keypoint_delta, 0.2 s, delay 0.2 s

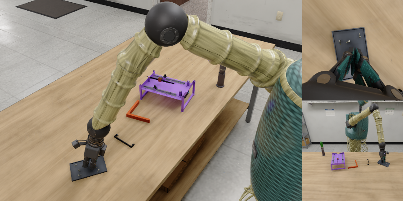R -288 919 770, -31 95 4, 11 -1 99, 5. Base. Camera 946, -2 61 79, 100 3 0

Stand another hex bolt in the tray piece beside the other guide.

R501497500501501506500501496 B500500500
